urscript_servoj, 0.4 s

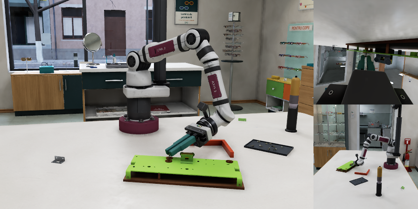R joints -35 67 94 -101 91 -47, 431 23 50, 39 -87 -32, 91 41 0, 6. Camera 1318 -231 385, -95 22 -20, 23 97 1
servoj([-0.6063, 1.1642, 1.6362, -1.7547, 1.5807, -0.8161])
rq_move(235)

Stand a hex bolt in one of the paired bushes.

servoj([-0.6093, 1.1738, 1.6300, -1.7522, 1.5796, -0.8123])
rq_move(255)
